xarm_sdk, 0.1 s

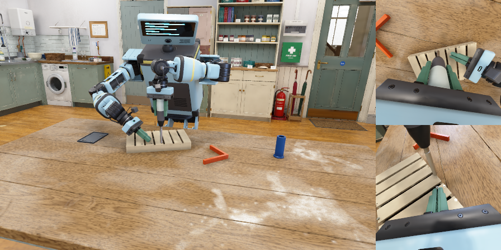R 578 45 56, -1 79 -62, 100 1 0, 2. L 577 111 189, -1 0 -100, 1 -100 0, 35. Base. Camera 1623 489 491, -93 -22 -31, -24 97 2
right.set_servo_cartesian([578.0, 45.4, 55.5, 179.9, -51.9, 90.9])
right.set_gripper_position(14)
left.set_servo_cartesian([577.2, 110.8, 188.8, -180.0, 0.6, 0.4])
left.set_gripper_position(273)
base.move(0.0, 0.0, 0.0)

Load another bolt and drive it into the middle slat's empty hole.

right.set_servo_cartesian([578.1, 48.3, 51.8, 179.8, -51.9, 91.0])
right.set_gripper_position(0)
left.set_servo_cartesian([577.5, 110.4, 185.8, -180.4, 0.3, 0.3])
left.set_gripper_position(196)
base.move(0.1, 0.1, 0.0)
